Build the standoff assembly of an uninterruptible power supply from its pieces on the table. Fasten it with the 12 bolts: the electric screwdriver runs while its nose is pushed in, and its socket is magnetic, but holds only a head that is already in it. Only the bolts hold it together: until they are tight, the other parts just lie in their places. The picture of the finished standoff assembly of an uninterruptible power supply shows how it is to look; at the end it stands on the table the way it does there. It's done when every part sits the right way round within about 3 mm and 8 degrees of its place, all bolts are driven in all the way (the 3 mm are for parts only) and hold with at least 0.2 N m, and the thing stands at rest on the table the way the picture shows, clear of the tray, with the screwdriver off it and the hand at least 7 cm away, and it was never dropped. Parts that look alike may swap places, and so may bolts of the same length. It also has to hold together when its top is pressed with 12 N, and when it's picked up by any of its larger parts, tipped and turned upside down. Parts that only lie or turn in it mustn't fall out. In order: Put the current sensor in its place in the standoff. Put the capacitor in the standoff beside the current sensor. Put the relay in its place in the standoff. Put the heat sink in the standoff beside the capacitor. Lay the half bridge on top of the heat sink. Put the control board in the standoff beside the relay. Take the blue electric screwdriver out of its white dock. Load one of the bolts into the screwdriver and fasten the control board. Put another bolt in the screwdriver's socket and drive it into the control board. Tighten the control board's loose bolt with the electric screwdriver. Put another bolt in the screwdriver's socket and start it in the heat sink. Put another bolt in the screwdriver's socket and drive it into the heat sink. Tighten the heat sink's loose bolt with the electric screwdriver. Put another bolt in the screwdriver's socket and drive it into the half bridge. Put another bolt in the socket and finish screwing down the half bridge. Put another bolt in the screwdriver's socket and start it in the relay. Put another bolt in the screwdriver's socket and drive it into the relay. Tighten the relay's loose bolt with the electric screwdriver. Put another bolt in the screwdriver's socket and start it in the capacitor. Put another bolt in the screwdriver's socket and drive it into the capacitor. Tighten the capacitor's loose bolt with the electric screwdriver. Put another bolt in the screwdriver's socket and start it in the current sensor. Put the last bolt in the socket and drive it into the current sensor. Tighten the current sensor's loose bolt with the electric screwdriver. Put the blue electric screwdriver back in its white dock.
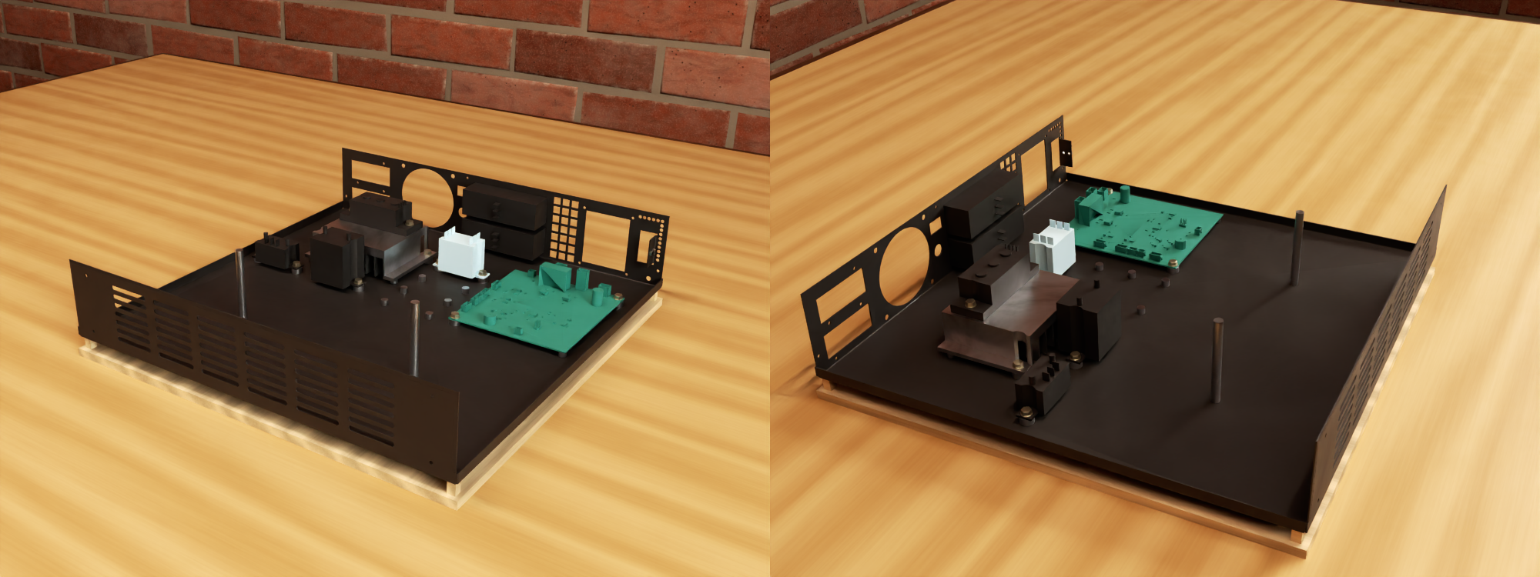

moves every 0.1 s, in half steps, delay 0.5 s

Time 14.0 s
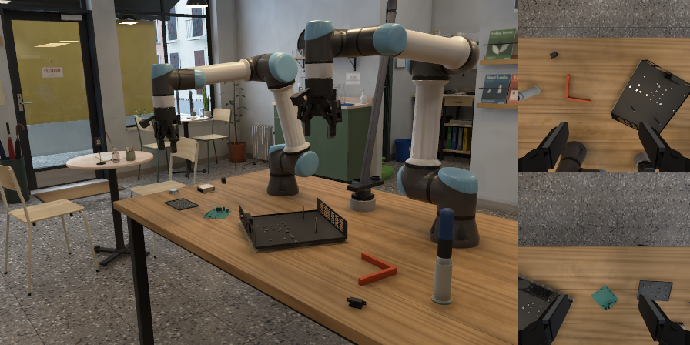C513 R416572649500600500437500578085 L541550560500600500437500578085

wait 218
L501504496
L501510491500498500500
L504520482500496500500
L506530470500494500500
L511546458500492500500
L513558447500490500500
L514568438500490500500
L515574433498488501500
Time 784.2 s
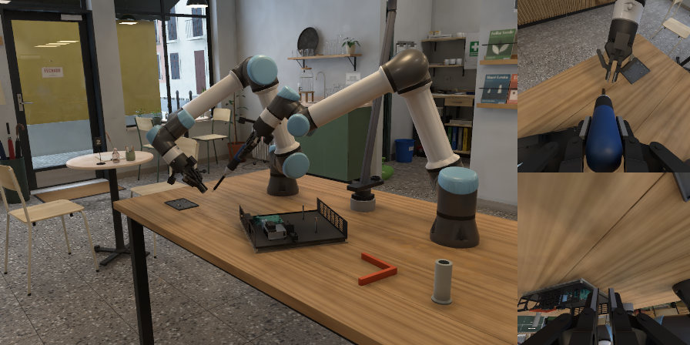C513 R441617682563577489523495597012 L482580667438577511501487599032

R460528590537528521500 L538498402492500465500
R461528588535528522500 L535502407492500465500
R464528578533526520504 L532508417493498468500
R469532568527522518500 L528520429493498473500
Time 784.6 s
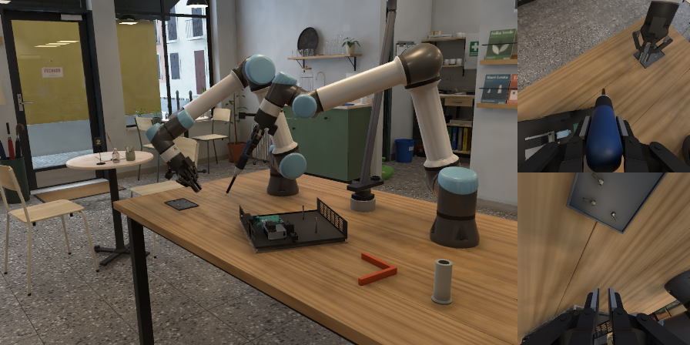C513 R432621699554584500541474587012 L490575651454589509499490599032

R476532551522516515500 L521530444495500479500
R485530535515510512497 L514542461497500486500
R491522518509506507500 L507544478497500492500
R496516508 L503540490
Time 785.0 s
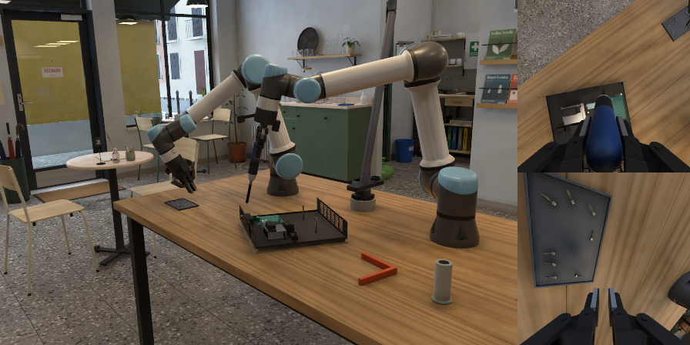C513 R423627718544589512562460567012 L498575630479598504498495600032

R501510502 L501530497
R500504500 L500518500
L500508500
hold
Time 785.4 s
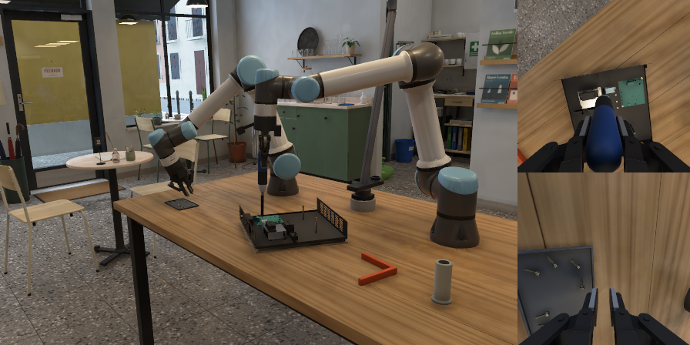C513 R418633730536591521575458551012 L503581618494600501497499600032

hold
L500498500
hold
hold
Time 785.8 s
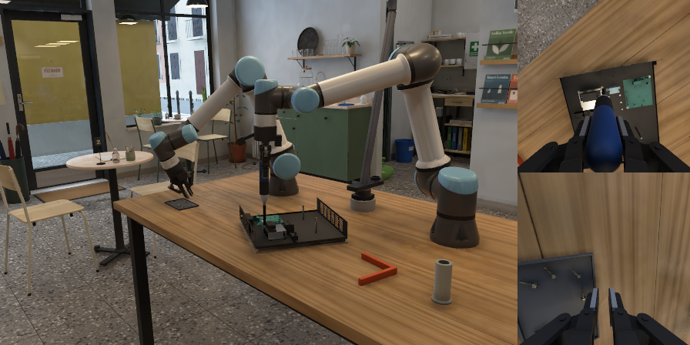C513 R418636731536591523576458549013 L503588616496600500497500600032

hold
hold
hold
hold
hold
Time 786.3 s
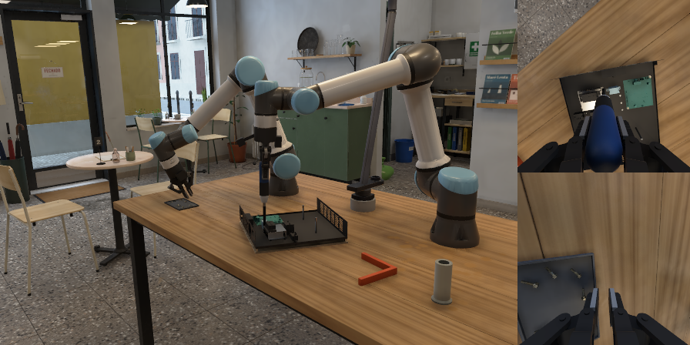C513 R417636731536591523576458550013 L503589616496600500497500600032

hold
hold
hold
hold
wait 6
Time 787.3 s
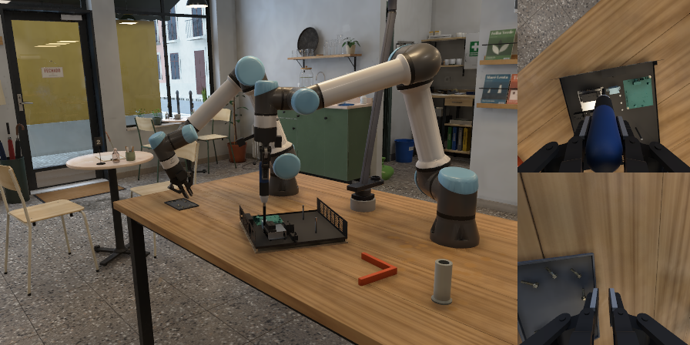C513 R417636731536591523576458550013 L503589616496600500497500600032

hold
hold
hold
hold
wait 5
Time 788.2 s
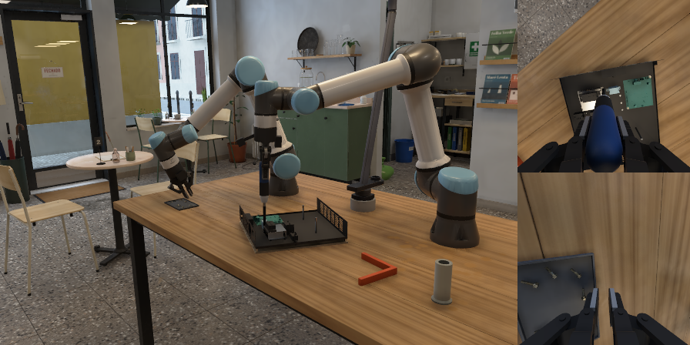C513 R417636731536591523576458550013 L503589616496600500497500600032

hold
hold
hold
hold
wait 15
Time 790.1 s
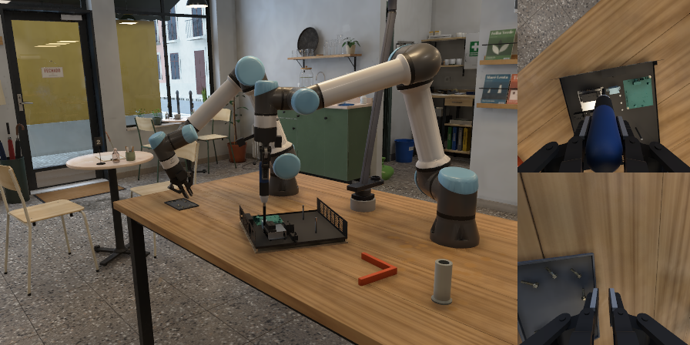C513 R417636731536591523576458550013 L503589616496600500497500600032

hold
hold
hold
hold
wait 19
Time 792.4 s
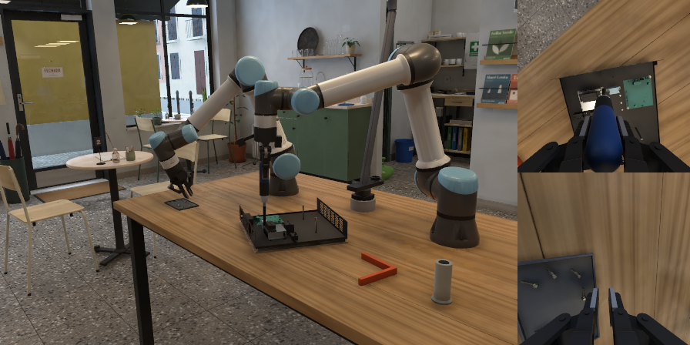C513 R417636731536591523576458550013 L503589616496600500497500600032

hold
hold
hold
hold
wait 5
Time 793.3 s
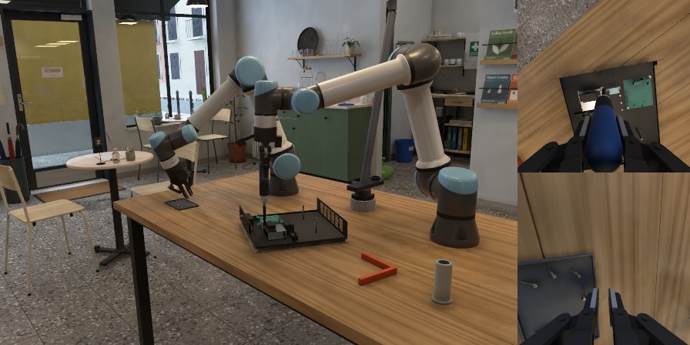C513 R417636731536591523576458550013 L503589616496600500497500600032

hold
L501500497
L502502493
L502502493
L501500497
L500500500
L500502500
L501504502
L501504502
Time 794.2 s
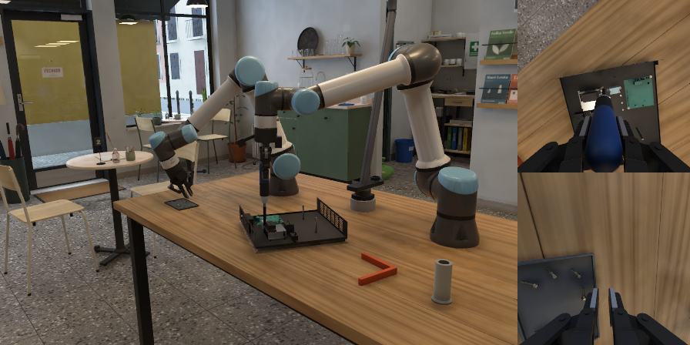C513 R417636731536591523576458550013 L503589616496600500497500600032

hold
L500502500
L500502500
L500504500
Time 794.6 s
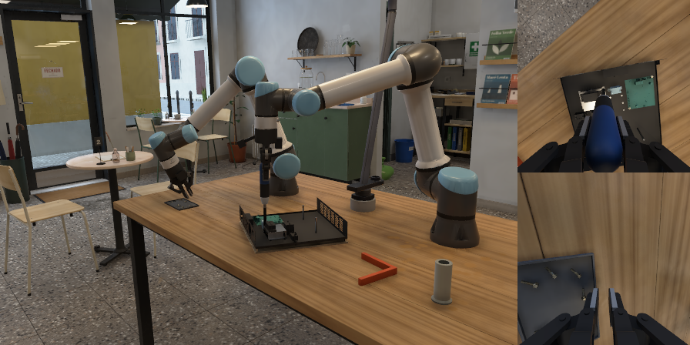C513 R417636731536591523576458550013 L503590615496600500497500600032

L500502500
L500502500
L500498500
hold
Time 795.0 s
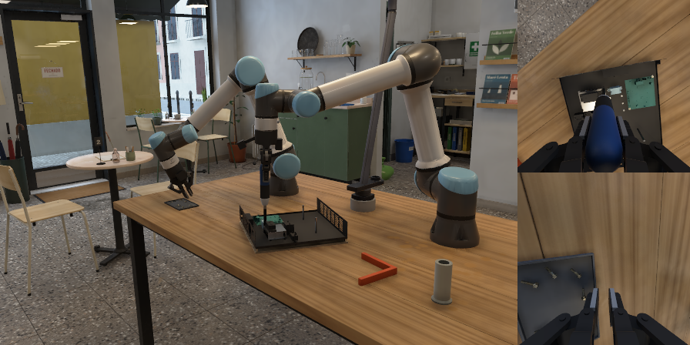C513 R417636731536591523576458550013 L504591615496600500497500600032

hold
hold
hold
hold
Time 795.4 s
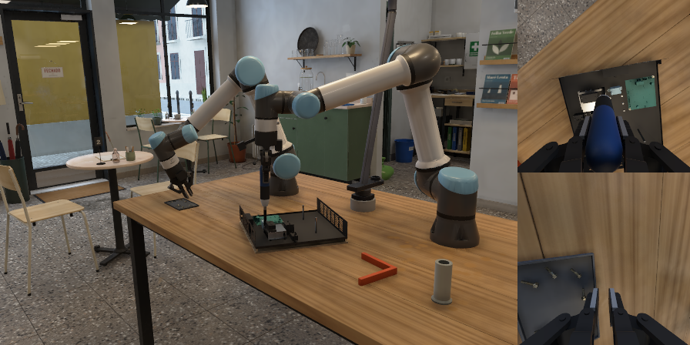C513 R417636731536591523576458550013 L503592615496600500497500600032

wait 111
L500502500
L500504500
L500508500
L500510500
L500510500
hold
hold
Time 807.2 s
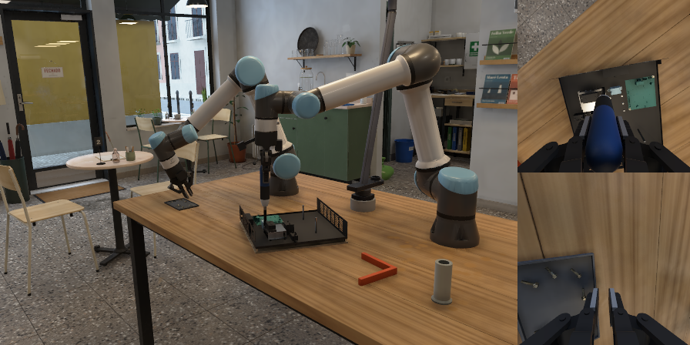C513 R417636731536591523576458550013 L503592615496600500497500600032

hold
L500508500
hold
L500508500
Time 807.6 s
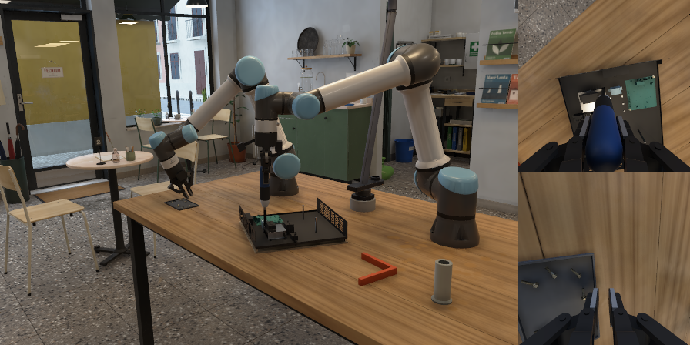C513 R417636731535591523576458550013 L503593615496600500497500600032

hold
L500508500
hold
L500508500
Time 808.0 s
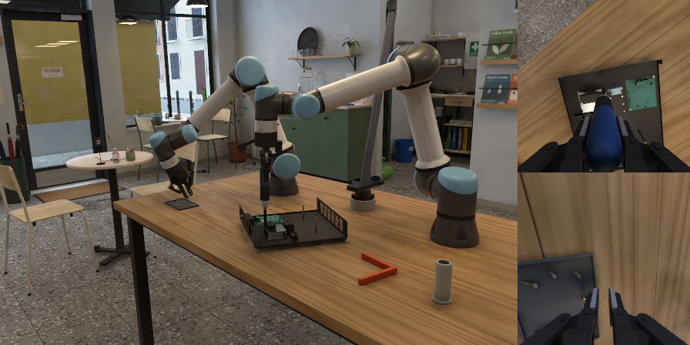C513 R417636731536591523576458550013 L503593615496600500497500600032

hold
L500508500
hold
hold
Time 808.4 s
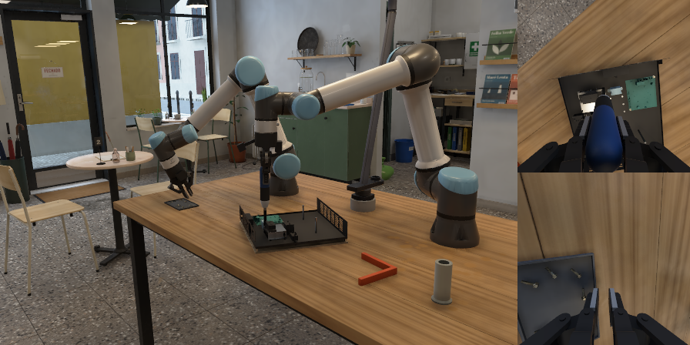C513 R417636731535591523576458550013 L503593615496600500497500600032

hold
hold
hold
hold
